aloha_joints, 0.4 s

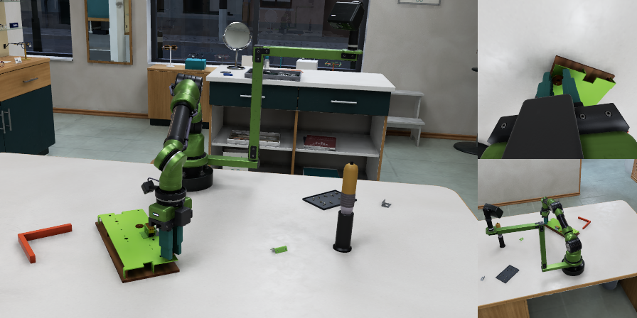R joints -13 56 -9 60 -13 77 -80, 556 83 45, 0 0 -100, 88 -47 0, 20. Camera 1586 345 612, -95 -10 -31, -12 99 4
[-0.226, 0.969, -0.157, 1.048, -0.230, 1.339, -1.390, 0.21]

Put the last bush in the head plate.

[-0.226, 0.973, -0.156, 1.052, -0.227, 1.327, -1.385, 0.37]
